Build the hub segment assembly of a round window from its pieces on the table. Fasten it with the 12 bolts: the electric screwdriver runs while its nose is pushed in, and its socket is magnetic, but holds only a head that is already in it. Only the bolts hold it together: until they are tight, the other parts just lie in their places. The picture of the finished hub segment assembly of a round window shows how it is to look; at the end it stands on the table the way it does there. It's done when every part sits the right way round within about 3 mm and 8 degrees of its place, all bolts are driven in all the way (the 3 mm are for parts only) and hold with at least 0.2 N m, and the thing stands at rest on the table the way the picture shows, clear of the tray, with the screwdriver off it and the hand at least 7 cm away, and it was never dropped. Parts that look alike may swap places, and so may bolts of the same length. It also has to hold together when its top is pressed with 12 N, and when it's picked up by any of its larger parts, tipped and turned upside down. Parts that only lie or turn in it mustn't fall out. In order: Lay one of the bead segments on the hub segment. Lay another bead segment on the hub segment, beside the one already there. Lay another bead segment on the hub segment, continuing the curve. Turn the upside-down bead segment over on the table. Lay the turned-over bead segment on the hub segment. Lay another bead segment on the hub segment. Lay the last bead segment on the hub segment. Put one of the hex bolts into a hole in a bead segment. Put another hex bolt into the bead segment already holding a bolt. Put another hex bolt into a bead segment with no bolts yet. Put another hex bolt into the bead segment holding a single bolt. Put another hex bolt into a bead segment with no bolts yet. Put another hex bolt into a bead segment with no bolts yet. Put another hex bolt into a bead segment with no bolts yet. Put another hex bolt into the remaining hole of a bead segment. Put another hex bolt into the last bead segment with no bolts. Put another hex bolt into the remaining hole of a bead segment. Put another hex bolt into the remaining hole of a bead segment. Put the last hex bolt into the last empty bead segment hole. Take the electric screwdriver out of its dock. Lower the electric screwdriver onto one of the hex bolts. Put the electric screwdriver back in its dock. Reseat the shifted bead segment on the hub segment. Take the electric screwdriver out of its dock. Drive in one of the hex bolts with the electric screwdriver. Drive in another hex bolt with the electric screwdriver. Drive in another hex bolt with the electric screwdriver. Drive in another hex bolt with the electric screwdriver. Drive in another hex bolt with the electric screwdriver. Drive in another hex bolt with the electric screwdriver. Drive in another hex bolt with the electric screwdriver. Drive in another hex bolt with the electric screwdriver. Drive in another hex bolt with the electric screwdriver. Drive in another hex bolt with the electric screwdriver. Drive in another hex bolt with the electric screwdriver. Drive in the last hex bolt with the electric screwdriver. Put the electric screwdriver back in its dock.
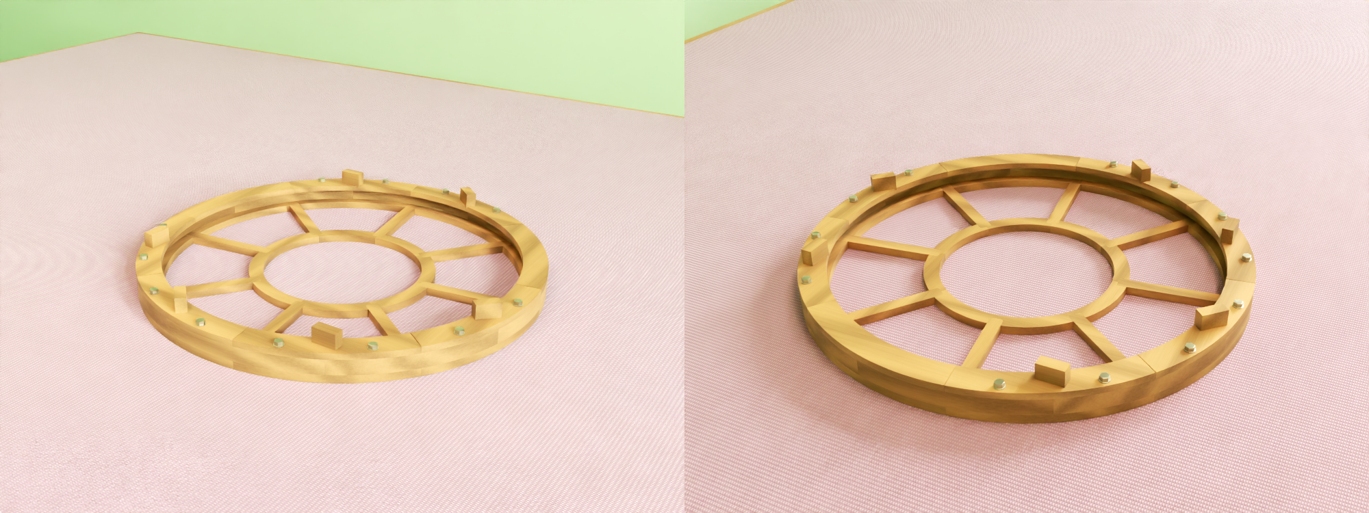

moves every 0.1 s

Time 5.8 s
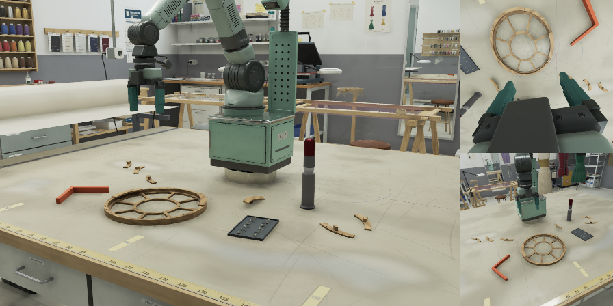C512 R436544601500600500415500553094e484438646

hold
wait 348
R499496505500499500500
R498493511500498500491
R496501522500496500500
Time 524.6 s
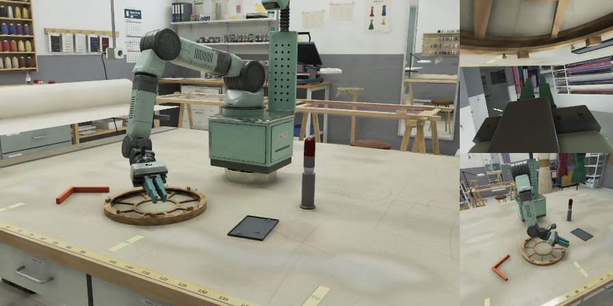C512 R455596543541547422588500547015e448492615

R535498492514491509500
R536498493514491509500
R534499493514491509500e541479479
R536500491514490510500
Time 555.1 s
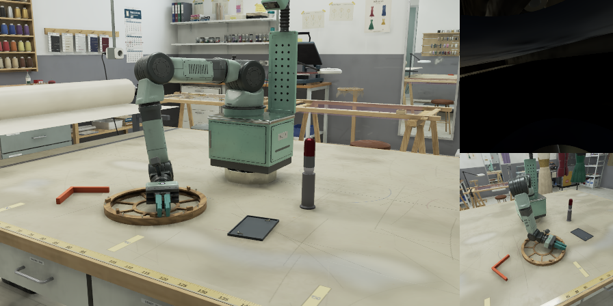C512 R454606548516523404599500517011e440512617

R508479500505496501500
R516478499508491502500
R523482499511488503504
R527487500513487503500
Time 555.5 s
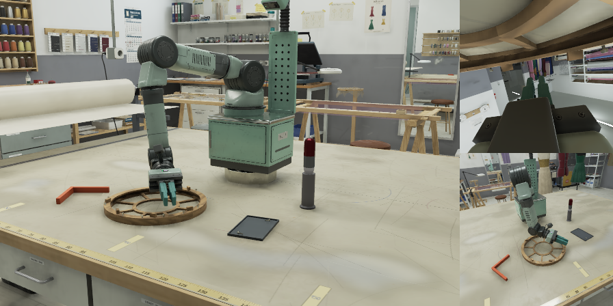C512 R460598548525533409596500527011e445498616

R527491500514487503500
R527493500514486504500
R526495500513486505500
R527496500513487505500
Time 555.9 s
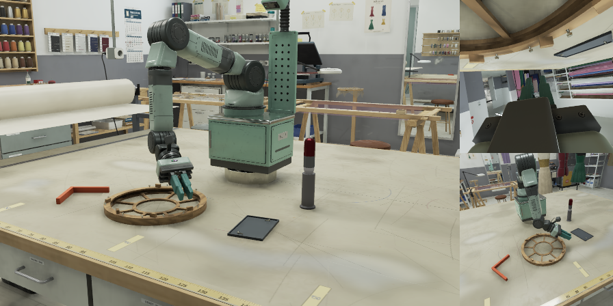C512 R471595548539552424589499545015e454485612

R527498500513487506500
R528498500513487507500
R527499500513487507500
R528500500512486507500
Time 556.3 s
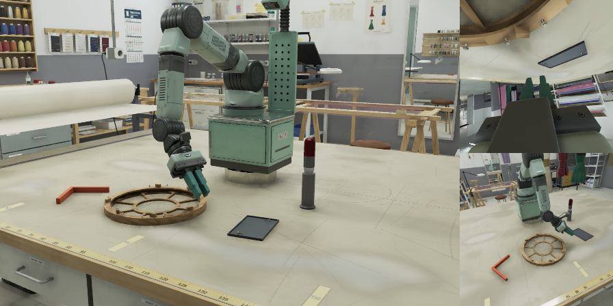C512 R483594548546568443580496560015e465477607

R527502500512487508504
R526502501512487508500
R527502501511487509500
R527502502511487509500
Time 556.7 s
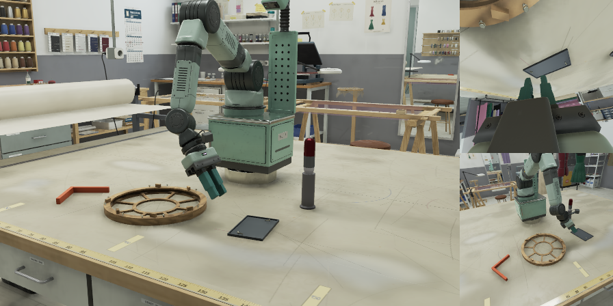C512 R494595548546581465567494574019e480473601

R528502502511487510500
R528503502510487510500
R527504503509488510500
R527505502509488511503
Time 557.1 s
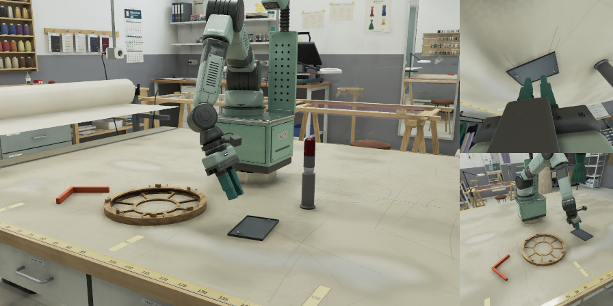C512 R505596549538591485554491584019e499472596

R527506501509488512500
R528507501509487512500
R527510502508487512495
R526512502507488512500
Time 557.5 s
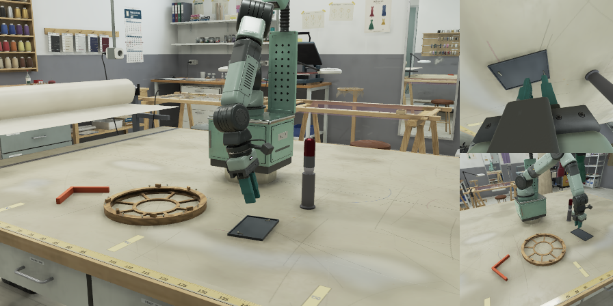C512 R517599549523597503539488591020e520476593

R526515503506488512500
R524519503506489512500
R519521503504492509500
R511519502502495505500
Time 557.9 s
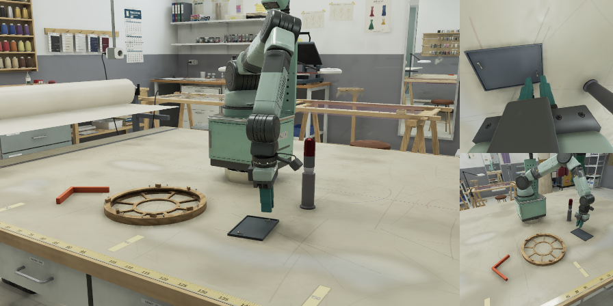C512 R527607550506599513527485595017e537485592

R505514500501498503500
hold
R501502500500500500500
hold
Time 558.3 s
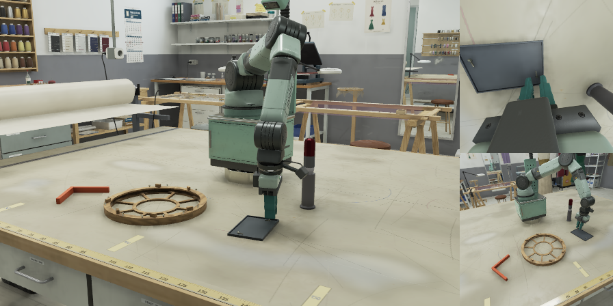C512 R528610550504599514526485596017e540488591

hold
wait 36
R500500500500500500494
R500502500
R500504501500501500500
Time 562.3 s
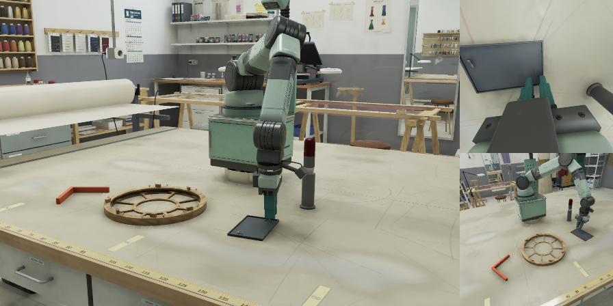C512 R528610550504599514526485596011e540488591

R500505501500502500500
R500505501500502500500
R500504500
R500504501
